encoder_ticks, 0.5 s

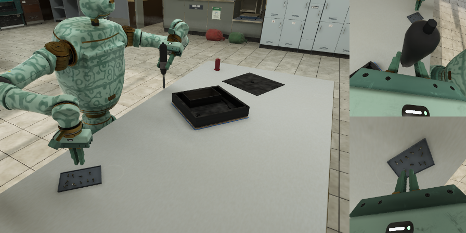R joints 72 79 -62 94 118 -106 -72, 468 -502 847, 0 0 -100, -87 -49 0, 9. L joints 89 33 -55 105 128 -88 5, 500 15 1049, 0 -74 -67, -100 0 0, 35. Torso joints 225. Base. Camera 1085 -910 1407, -43 75 -50, 87 49 0
2864,2949,1344,3122,3391,840,1229,9,3064,2423,1420,3242,3504,1041,2108,35,225,0,0,2048

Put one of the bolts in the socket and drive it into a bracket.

2794,2944,1370,3084,3344,911,769,9,3065,2424,1421,3243,3505,1042,2108,0,225,0,0,2048
